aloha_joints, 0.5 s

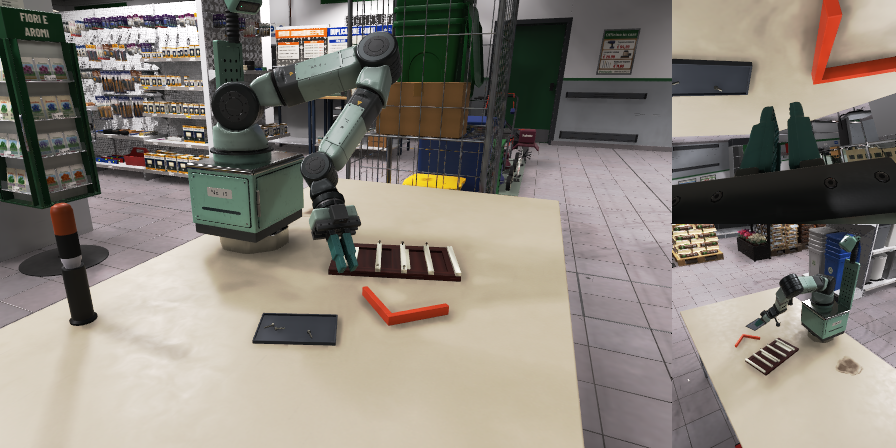R joints -25 69 -44 139 -2 -48 61, 388 -235 94, 52 -51 -68, 70 71 0, 14. Camera 700 -980 450, -39 86 -32, 91 41 0
[-0.430, 1.201, -0.772, 2.420, -0.028, -0.844, 1.072, 0.15]

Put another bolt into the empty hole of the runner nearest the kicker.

[-0.113, 1.342, -0.824, 2.312, -0.165, -1.089, 1.041, 0.15]
